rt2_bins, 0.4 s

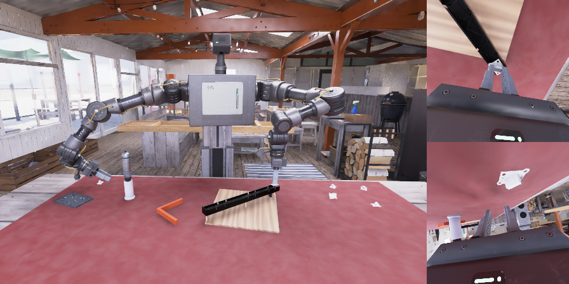R 123 -620 40, -11 80 -59, -99 -14 0, 28. L 370 216 87, -1 0 -100, -95 32 0, 17. Base. Camera 1359 -188 527, -96 11 -24, 11 99 0

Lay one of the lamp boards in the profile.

0 128 128 128 128 128 128 189 128 128 123 128 128 128 217 128 128 128
